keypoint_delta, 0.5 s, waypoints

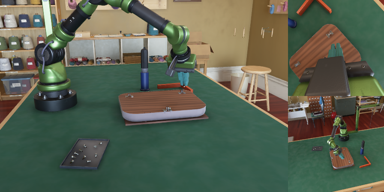R 152 264 972, 20 84 50, 93 1 -37, 5. Camera 375, 0 32 95, 100 1 0

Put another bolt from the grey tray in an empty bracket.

R537494634459538391456538386
